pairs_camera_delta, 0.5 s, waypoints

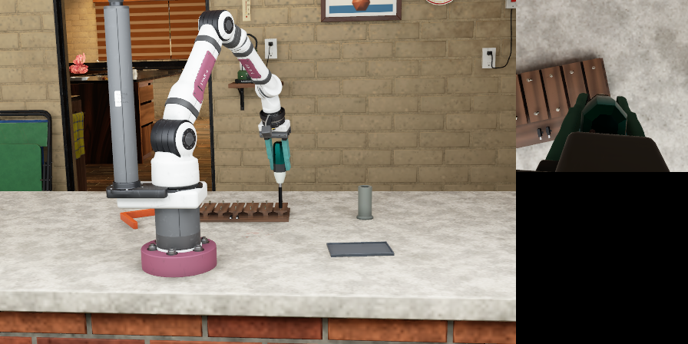R 64 -19 1946, 15 86 49, 94 4 -35, 33. Camera 487, -2 -98 -18

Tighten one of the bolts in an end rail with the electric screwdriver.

position x=+0 y=-2 z=-1 rotation rx=-0.2 ry=+0.0 rz=+0.0 grip=-33
